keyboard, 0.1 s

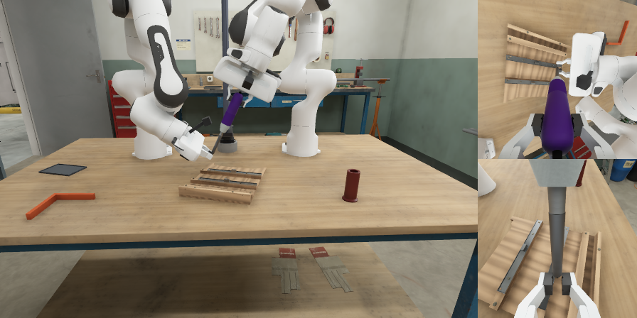R -102 299 895, 82 57 3, 4 0 -100, 10. L -7 118 899, -43 90 -1, -90 -43 -4, 33. Camera 1186, 0 33 94, 100 0 0

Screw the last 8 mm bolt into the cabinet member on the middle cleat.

R> a4 r3 s1 x1 L> x33
